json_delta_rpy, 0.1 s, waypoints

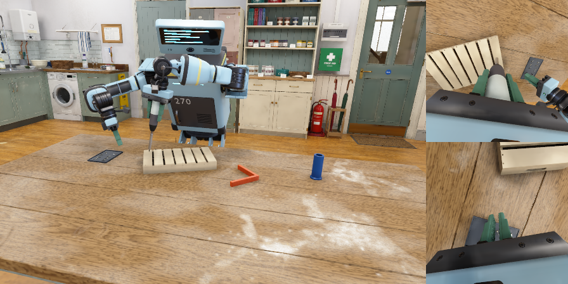R 498 -229 72, -1 31 -95, 84 51 16, 10. L 573 -11 228, -1 -21 -98, 1 -98 21, 35. Base. Camera 1623 489 491, -93 -22 -31, -24 97 2

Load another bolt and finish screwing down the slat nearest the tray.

{"right": {"position": {"x": -0.5, "y": -7.8, "z": -1.6}, "rotation": {"roll": -5.7, "pitch": -2.0, "yaw": 8.9}}, "left": {"position": {"x": 16.7, "y": 15.7, "z": 4.9}, "rotation": {"roll": 4.6, "pitch": -0.2, "yaw": 0.0}, "grip": 0.23}, "base": {"forward": -0.5, "left": 0.3, "turn_left": 0.0}}
